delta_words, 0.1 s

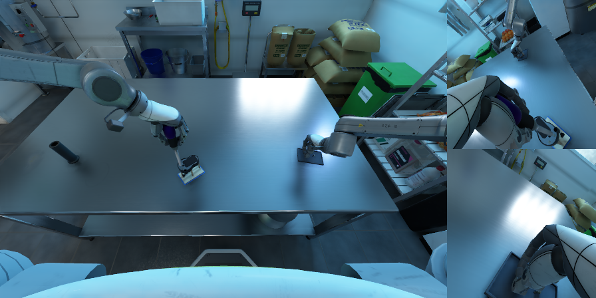R 394 647 479, -5 100 3, 12 -3 99, 0, tips 19 45 122, 20 57 122, 7 49 68, -12 46 60. L -165 407 348, -9 100 0, -94 -8 -34, 20, tips 16 -33 133, 27 -70 135, 7 -68 134, -12 -46 60. Base. Head 0 52. Camera 652, 0 79 61, 100 0 0

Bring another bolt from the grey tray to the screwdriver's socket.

R right 0 open 1t500505498i501495498m500499500r500500500 L right 4 up 2 tipnear 1 close 15t493463483i497520493m499515493r500500500 B500500500
